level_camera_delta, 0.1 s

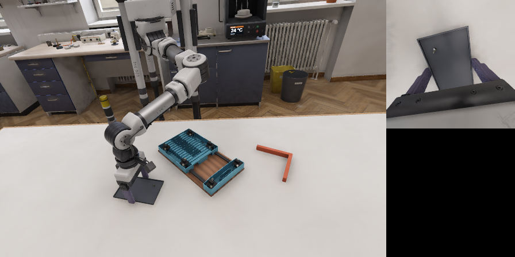R -234 559 456, 0 100 0, -25 0 -97, 96. Base. Camera 573, -5 58 81, 100 8 0

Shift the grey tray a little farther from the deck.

R500495500500500500490 B500500500
